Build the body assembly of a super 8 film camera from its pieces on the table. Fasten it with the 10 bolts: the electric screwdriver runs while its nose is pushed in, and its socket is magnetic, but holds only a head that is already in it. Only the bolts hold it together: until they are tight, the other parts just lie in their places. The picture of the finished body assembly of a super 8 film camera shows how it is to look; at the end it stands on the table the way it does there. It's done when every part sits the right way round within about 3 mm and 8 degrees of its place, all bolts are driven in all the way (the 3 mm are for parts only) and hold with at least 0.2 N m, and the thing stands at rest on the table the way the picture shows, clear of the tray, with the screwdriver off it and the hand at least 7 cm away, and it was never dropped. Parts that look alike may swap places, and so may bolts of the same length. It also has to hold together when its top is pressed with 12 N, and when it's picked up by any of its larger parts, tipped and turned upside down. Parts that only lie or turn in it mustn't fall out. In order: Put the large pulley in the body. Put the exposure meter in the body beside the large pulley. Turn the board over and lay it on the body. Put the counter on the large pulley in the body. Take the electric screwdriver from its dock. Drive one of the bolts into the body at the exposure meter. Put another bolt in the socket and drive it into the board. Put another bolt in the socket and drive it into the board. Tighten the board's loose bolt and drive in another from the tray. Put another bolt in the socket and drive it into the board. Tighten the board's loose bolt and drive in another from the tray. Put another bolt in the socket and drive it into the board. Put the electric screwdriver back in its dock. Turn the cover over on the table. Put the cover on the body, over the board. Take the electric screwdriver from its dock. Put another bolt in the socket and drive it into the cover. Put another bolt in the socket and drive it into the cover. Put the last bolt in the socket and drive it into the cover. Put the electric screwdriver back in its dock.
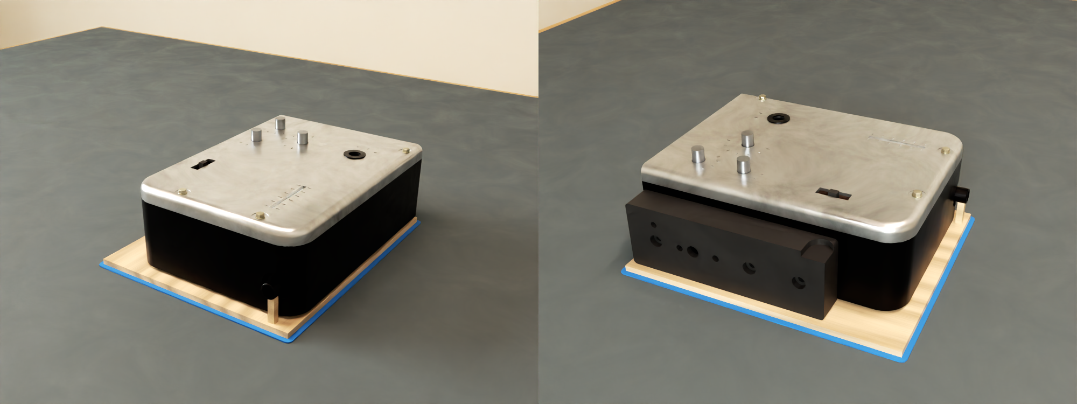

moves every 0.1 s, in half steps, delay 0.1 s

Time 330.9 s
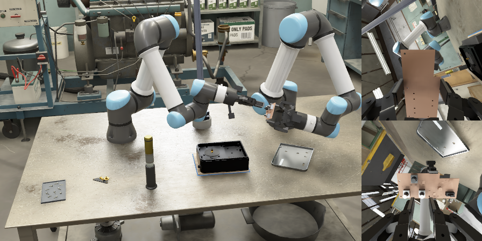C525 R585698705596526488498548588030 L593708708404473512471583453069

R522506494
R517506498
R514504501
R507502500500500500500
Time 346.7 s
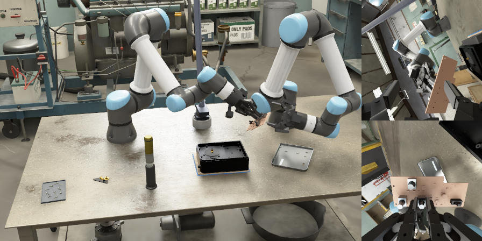C525 R576708693570570487451561563015 L593708708404473512471583453086

R450536499480462555500
R441534508484458553500
R435532513488454554500
R429530516494452551500
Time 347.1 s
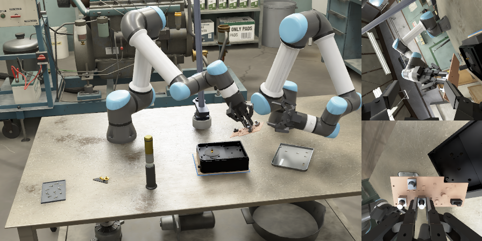C525 R565716694541591492415541534015 L593708708404473512471583453086

R428530518498452549500
R429534521500452546500
R439540521501458538500
R462546513502474524500
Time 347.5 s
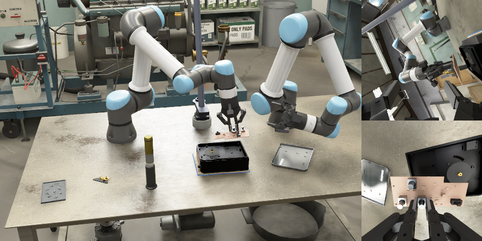C525 R550724698509600499400509500015 L593708708404473512471583453086

R482548507502486514500
R493540502
R497524500
R500510500
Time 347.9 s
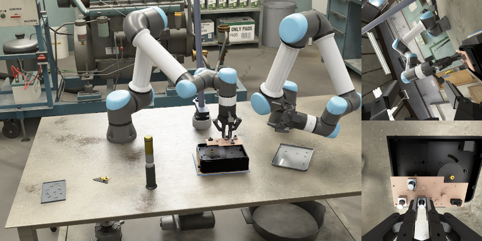C525 R546733699500600501400500490015 L593708708404473512471583453086

hold
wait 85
R500500500
R500508500
R500516500
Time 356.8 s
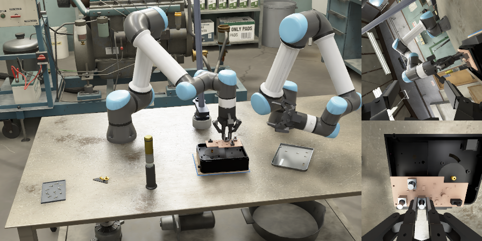C525 R546734699500600500400500490015 L593708708404473512471583453086

R497520500
R497516500
R500510500
hold
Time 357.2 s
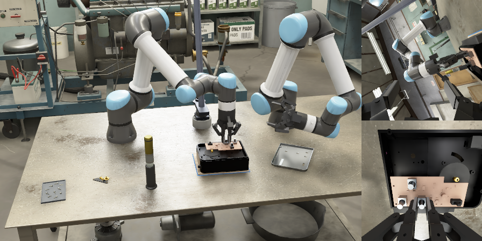C525 R545738700500600501400500490015 L593708708404473512471583453086

hold
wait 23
R500500500
R502502501
R502504501
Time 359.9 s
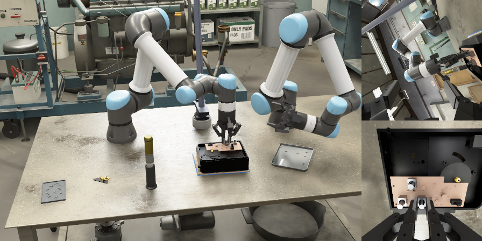C525 R546738700500600501400500490015 L593708708404473512471583453086

R500504500
R500504500
R500504500
R500504500
R500500500
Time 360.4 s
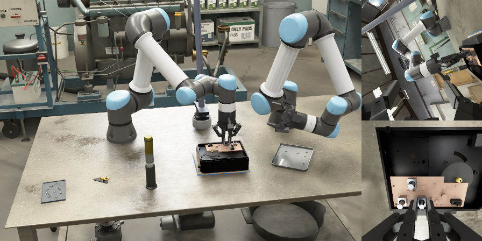C525 R546739700500600500400500490015 L593708708404473512471583453086

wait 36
R500500500500500500515
R500500500500500500507
hold
hold
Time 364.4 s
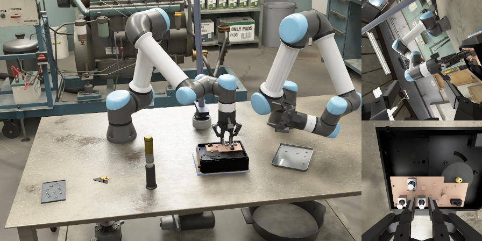C525 R546739700500600500400500490023 L593708708404473512471583453086

hold
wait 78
R499492502
R499476502
R502450501
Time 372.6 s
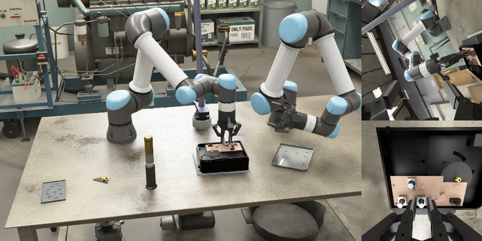C525 R546737700501600500400501490022 L593708708404473512471583453086

R503424500
R489414494500502500500
R464422488500508500500
R436448481502512501521
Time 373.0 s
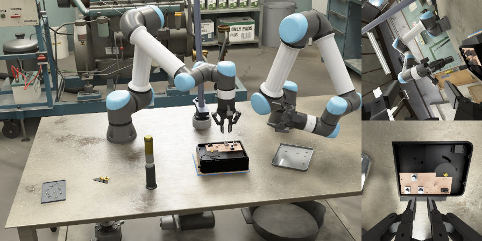C525 R542720699501600500400501493022 L593708708404473512471583453086

R414480477502516501500
R404500471502520501500
R403504468500522503500
R408504469499520502500
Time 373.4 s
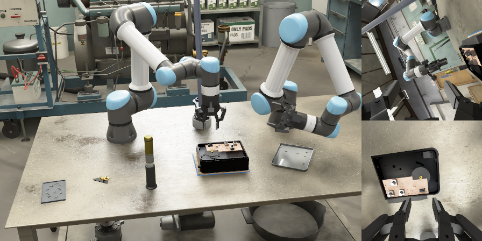C525 R523718693501600501400501507043 L593708708404473512471583453086

R406506468499520502500
R405508470500520503500
R404508471500520503500
R406506471499520502500
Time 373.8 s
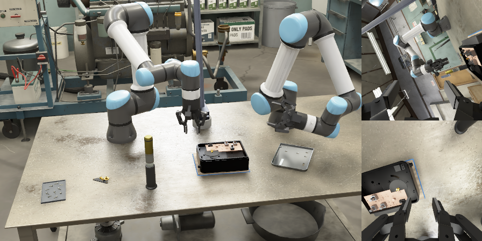C525 R505719687501600501402501520043 L593708708404473512471583453086

R405504470499520502500
R404508471500520503500
R405514472500520503500
R405512470500522503500
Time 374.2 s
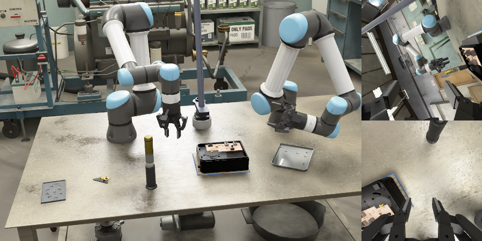C525 R484720681501600501406501534043 L593708708404473512471583453086

R404506467499522502500
R407502466499520502500
R407504466499520504500
R407504466499520504500
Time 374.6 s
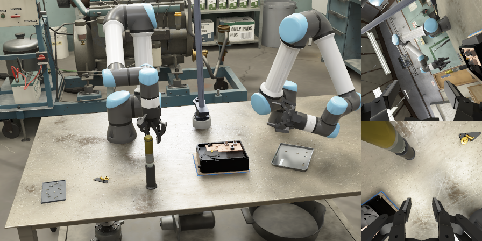C525 R461722673501600500414501551043 L593708708404473512471583453086

R407504466500520503500
R409504468500520503500
R411506472499520502500
R408506472499520502500
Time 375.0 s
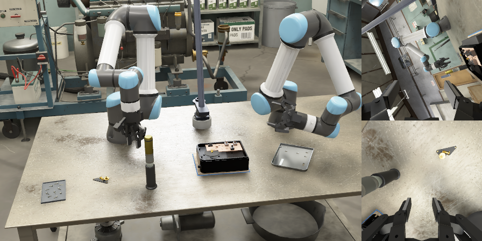C525 R441722666501600500422501563043 L593708708404473512471583453086

R405506470500520503500
R402506467500520503500
R403508468499520502500
R415524472499518502500
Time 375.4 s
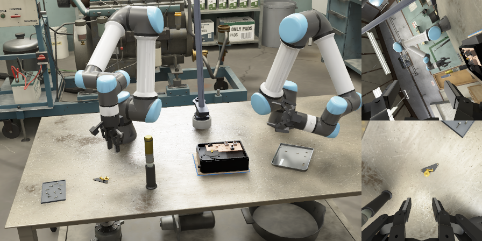C525 R420724660501600500433501574043 L593708708404473512471583453086

R430552479500516503500
R457572487500510503500
R483576492
R500566497
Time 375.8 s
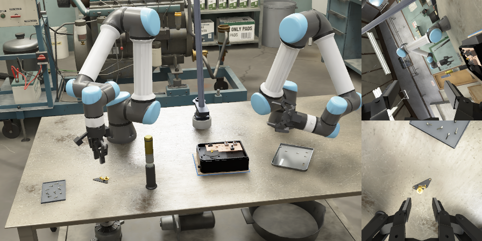C525 R410735657501600501439500579043 L593708708404473512471583453086

R502546501
R499526502
hold
hold
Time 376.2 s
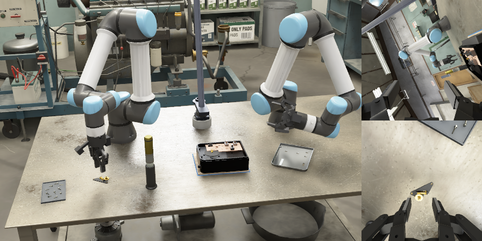C525 R410744657500600500439500579043 L593708708404473512471583453086

R501500498
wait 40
R500502500
R499514502
R499528502
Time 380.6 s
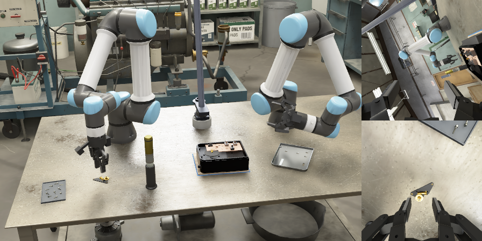C525 R410744657500600500439500579043 L593708708404473512471583453086

R500542500
R500550500
R500542503
R499526502
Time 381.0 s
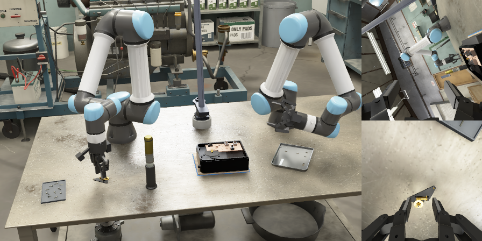C525 R410753657500600500439500579043 L593708708404473512471583453086

R500510500
hold
hold
hold
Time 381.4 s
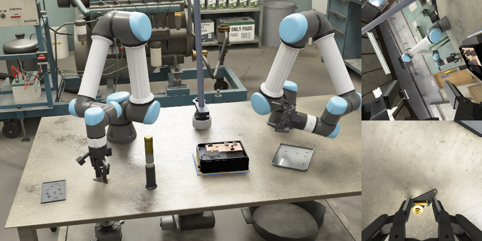C525 R410755657500600500439500579043 L593708708404473512471583453086

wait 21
R500500500500500500477
hold
hold
hold
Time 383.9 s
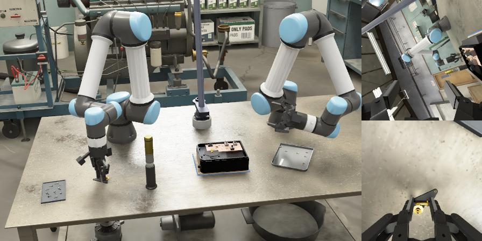C525 R410755657500600500439500579032 L593708708404473512471583453086

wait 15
R500498500
R500486500
R500466500
R501440498
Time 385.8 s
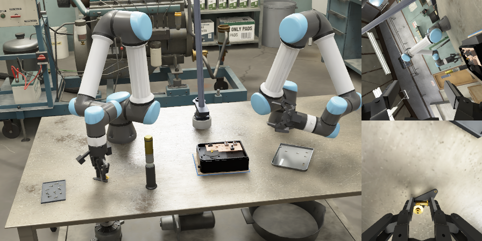C525 R410752657500600500439500579032 L593708708404473512471583453086

R501418498
R500406500
R499400504
R505402506
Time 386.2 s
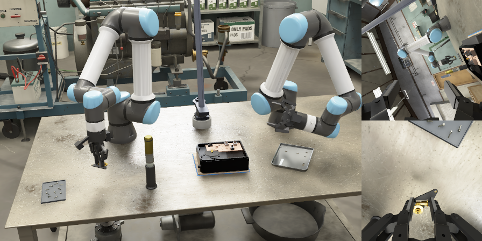C525 R410733658499600499439500579032 L593708708404473512471583453086

R516406505
R544424509501498498500
R570446514501496498500
R589468518502494501500
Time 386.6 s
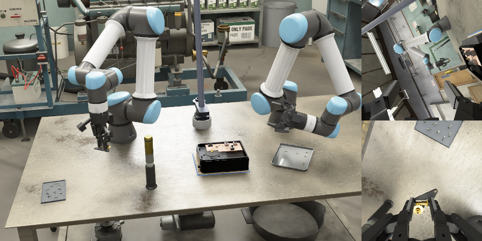C525 R419716660500600499438500578032 L593708708404473512471583453086

R595484520501494498500
R597488522501494498500
R598484520501494498500
R597484519501494498500
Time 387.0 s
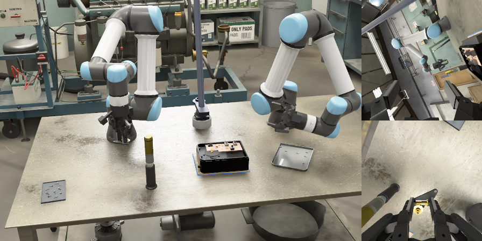C525 R437713664499600500434499576032 L593708708404473512471583453086

R595486520500494497500
R598488520500494497500
R602490515
R602492515501496498500
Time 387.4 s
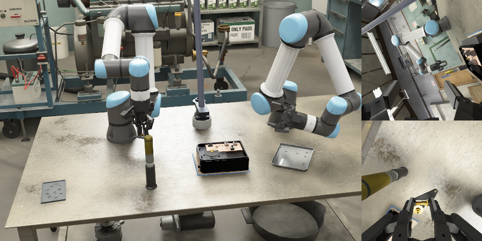C525 R461710668499600500431500573032 L593708708404473512471583453086

R599492519501494498500
R598490520500494497500
R595488520500494497500
R595486520501494498500
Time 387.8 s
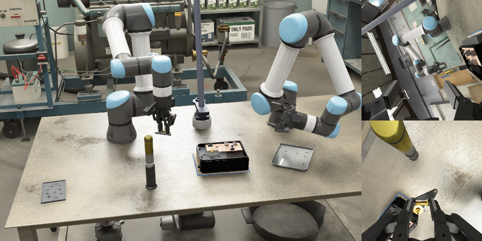C525 R482708673499600500428499570032 L593708708404473512471583453086

R597484519501494498500
R598484520501494498500
R600484521500494497500
R601484520500494497500
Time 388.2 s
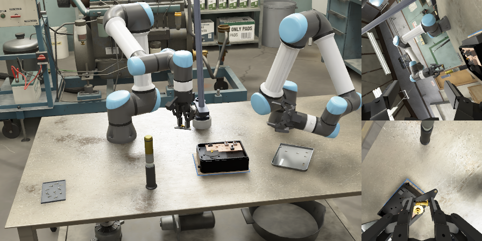C525 R501704676499600500426499567032 L593708708404473512471583453086

R602484518501494498500
R598498517501496498500
R591516517501496498500
R560548511
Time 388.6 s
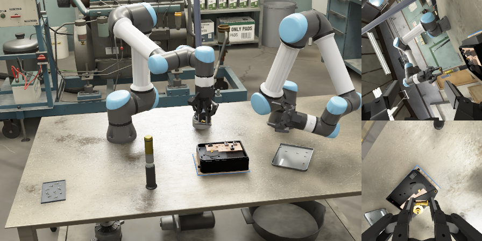C525 R524703681498600500423499564032 L593708708404473512471583453086

R529576505500498497500
R510590503
R503592502
R501584498
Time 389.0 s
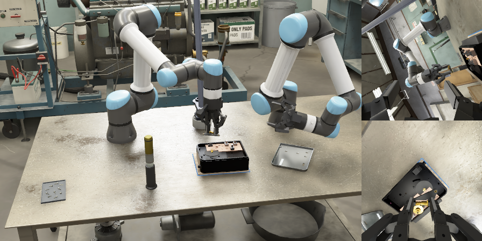C525 R528721682499600500422499563032 L593708708404473512471583453086

R501576496
R498558499
R497538500
R499518502
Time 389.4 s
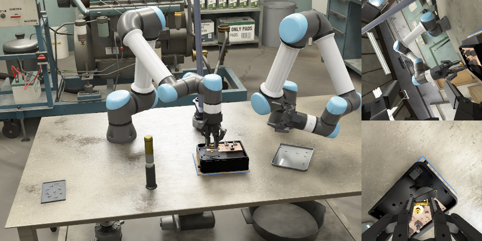C525 R528734682500600500422500563032 L593708708404473512471583453086

hold
hold
hold
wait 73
R500508500
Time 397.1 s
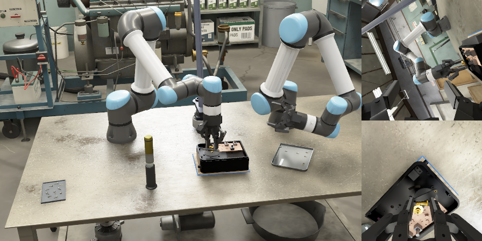C525 R528734682500600500422500563032 L593708708404473512471583453086

R501516498499498502500
R501520498
R501520498
R500514500
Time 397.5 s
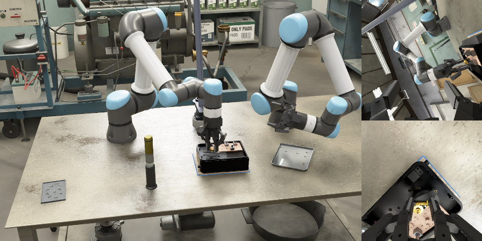C525 R528738682499600500422499562032 L593708708404473512471583453086

R500506500
hold
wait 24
R502500504
R504502505
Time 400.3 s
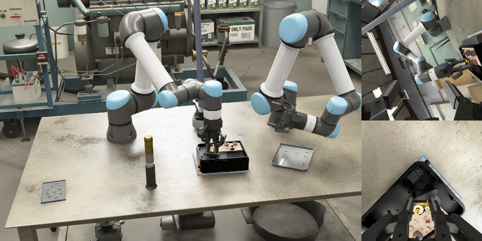C525 R528739682499600499422500562032 L593708708404473512471583453086

R502504504
R500504500
R498504499
R497504500
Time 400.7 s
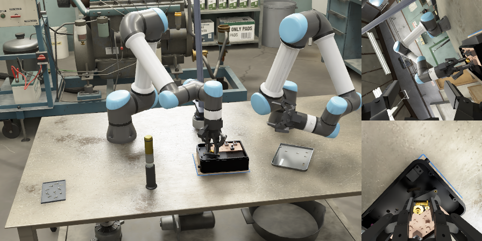C525 R529740682499600499422500562032 L593708708404473512471583453086

R499504502
R500504500
R500500500
hold
hold
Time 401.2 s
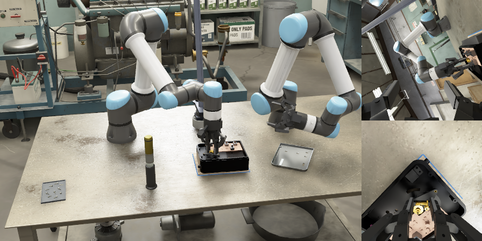C525 R529740682499600499422500562032 L593708708404473512471583453086

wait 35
R500500500500500500514
R500500500500500500508
hold
hold
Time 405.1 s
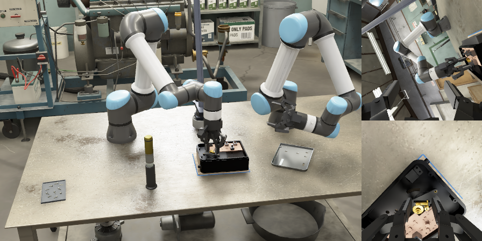C525 R529740682499600499422500562040 L593708708404473512471583453086

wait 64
R500498500
R502486501
R502468501
R502442501
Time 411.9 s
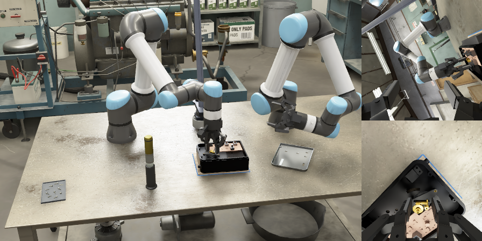C525 R529739682499600499422500562041 L593708708404473512471583453086

R504418501
R504402501
R503396500
R501396498
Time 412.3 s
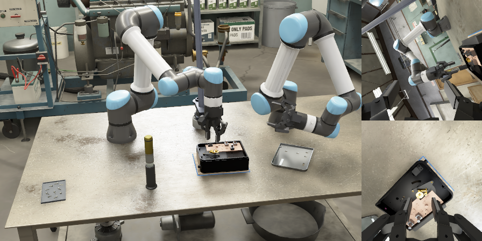C525 R529720683499600499422500562041 L593708708404473512471583453086

R500396497503504502516
R482410491512520504500
R462426484522538507500
R444456474530552510500
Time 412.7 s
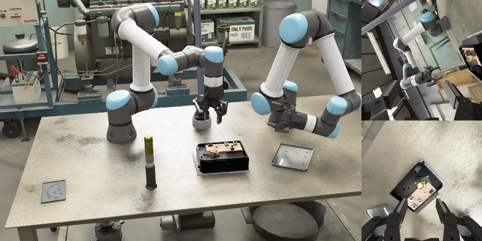C525 R527699681498600504428496570057 L593708708404473512471583453086

R435482470534560511500
R432496473537564514500
R436494478537562514500
R436496478539564515500
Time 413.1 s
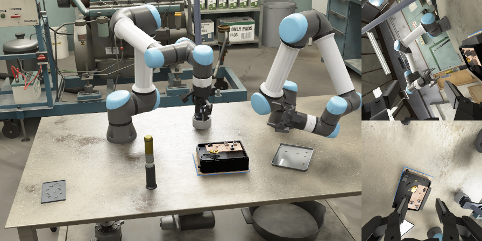C525 R513694676498596530466472590057 L593708708404473512471583453086

R437496480538564516500
R445496480538562516500
R450494479538560516500
R451494482539560518500
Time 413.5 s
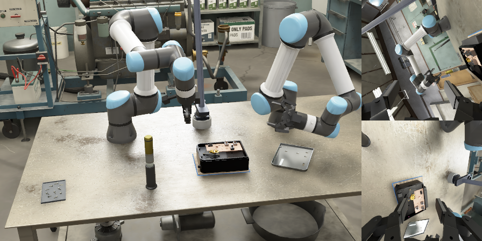C525 R502693672507586550507449586057 L593708708404473512471583453086

R449492484542560517500
R451492482542558517500
R453494479542558517500
R453492476545558517500
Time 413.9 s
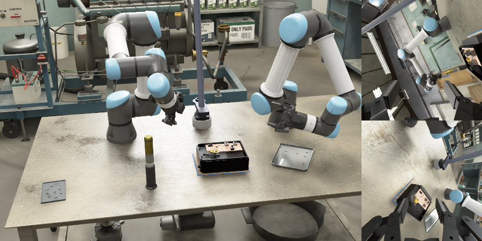C525 R490691668527568568551430550057 L593708708404473512471583453086

R452490473546556515500
R450490469548554517500
R452490468548552517500
R450492464549550515500
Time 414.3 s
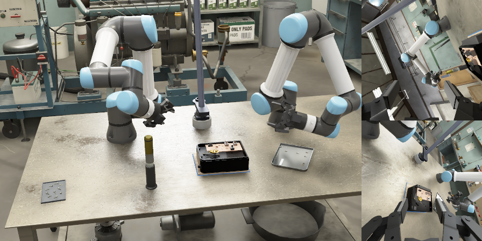C525 R479689662550548572571430498057 L593708708404473512471583453086

R450490464551550512500
R444490462554550512500
R441492462554548512500
R441492459555546507500
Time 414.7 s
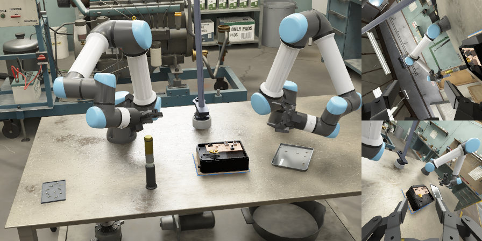C525 R467687654573527563566448446057 L593708708404473512471583453086

R440492456556544506500
R434496452558542504500
R431504449559542502500
R448534460546532500500
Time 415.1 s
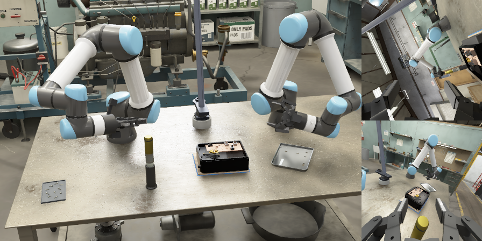C525 R453686644590508543544482412057 L593708708404473512471583453086

R467564474530522500500
R484584488514510501500
R494590495504504501500 L500500500
R499594502
